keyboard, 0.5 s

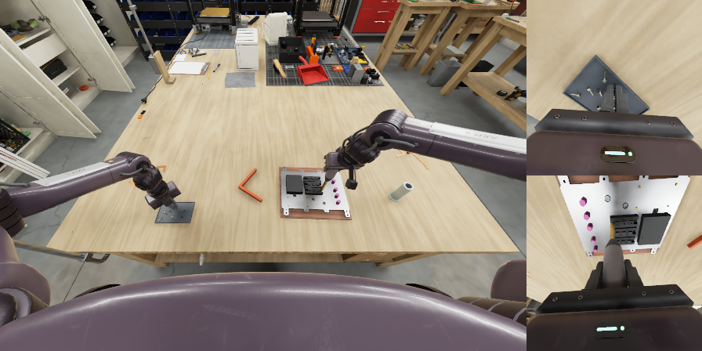R 262 532 402, -1 93 38, -100 0 0, 36. L -390 704 330, 0 100 -1, 76 0 66, 3. Base. Head 0 55. Camera 719, 0 82 57, 100 0 0

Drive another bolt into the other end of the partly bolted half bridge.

R> a1 r7 x36 L> x3
